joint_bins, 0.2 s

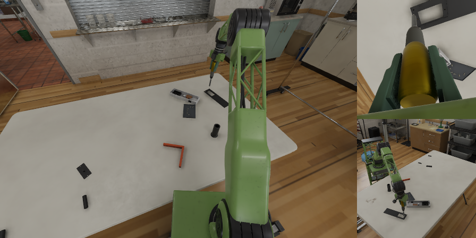R joints 4 52 63 7 70 49, 1047 -42 205, -7 13 -99, -83 -56 -1, 34. Torso joints 587. Base. Head 2 48. Camera 19 197 747, 67 2 -74, 3 -100 0

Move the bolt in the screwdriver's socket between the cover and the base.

128 128 128 128 128 128 0 128 128 128 128 128 128
